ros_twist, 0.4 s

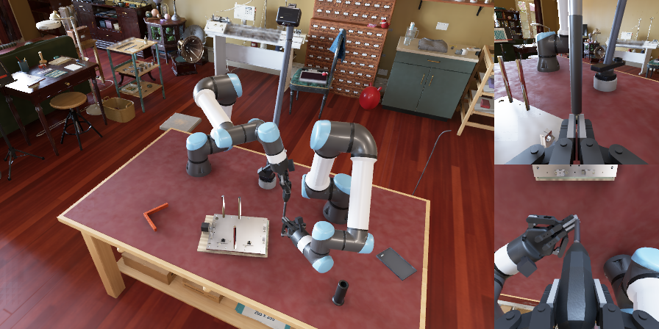R 344 211 336, -11 32 -94, -94 -34 -1, 32. L 357 231 141, -64 -76 -13, -77 64 0, 2. Camera 1371 488 1252, -72 -33 -61, -42 91 2

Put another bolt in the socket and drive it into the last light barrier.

right_twist: {linear: {x: 0.000, y: 0.000, z: 0.000}, angular: {x: 0.00, y: 0.00, z: 0.00}}
right_gripper: {position: 0.022}
left_twist: {linear: {x: 0.001, y: 0.001, z: 0.008}, angular: {x: 0.00, y: 0.00, z: 0.00}}
left_gripper: {position: 0.000}
